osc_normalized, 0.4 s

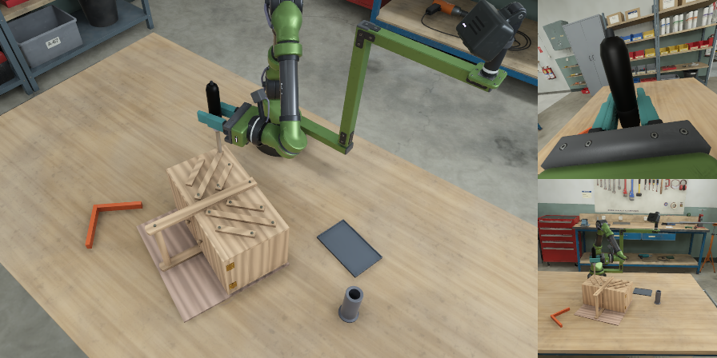R 289 7 1067, 18 -98 0, -98 -18 0, 34. Camera 813 622 1745, -50 -41 -76, -63 77 0

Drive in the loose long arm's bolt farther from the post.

[-0.004, -0.004, -0.005, 0.000, 0.000, 0.000, 1.00]
